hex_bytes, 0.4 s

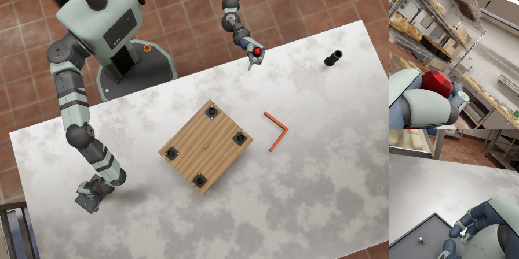R -467 1386 -82, -16 87 -46, -92 3 38, 0, tips 14 31 90, 15 48 92, 5 36 62, -8 34 55. L 204 1046 380, -12 -9 -99, -99 8 12, 0, tips 30 -55 85, 16 -29 60, 4 -28 60, -8 -25 56. Base. Camera 1418, 0 99 15, 100 0 0

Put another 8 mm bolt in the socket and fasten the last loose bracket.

89E7F99848257F97ABFFF8008008008008008008008008008008008008007FE7FC800800800FFF800800800800800800812800800800800800800800800
